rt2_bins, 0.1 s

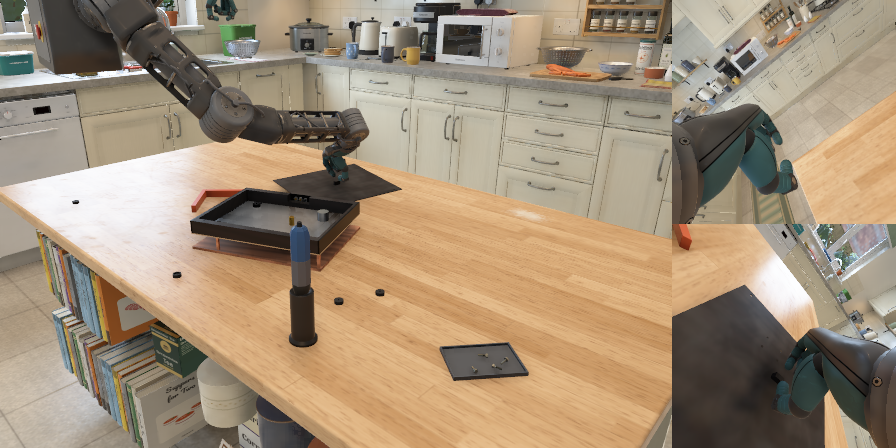R 592 -263 28, 26 9 -96, -2 100 9, 11, tips 17 29 106, 17 66 108, 6 44 75, -10 40 66. L 509 331 444, 0 0 -100, -99 -17 0, 16, tips 17 -25 107, 17 -68 107, 6 -43 74, -10 -41 66. Base. Camera -241 -1556 521, 50 78 -38, 84 -54 -1

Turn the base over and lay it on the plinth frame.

0 128 128 127 128 128 128 225 128 128 128 128 128 128 128 128 128 128 128 128 128 128 128 128 128 128 213 128 128 128 128 128 128 128 128 128 128 128 128 128 128 128
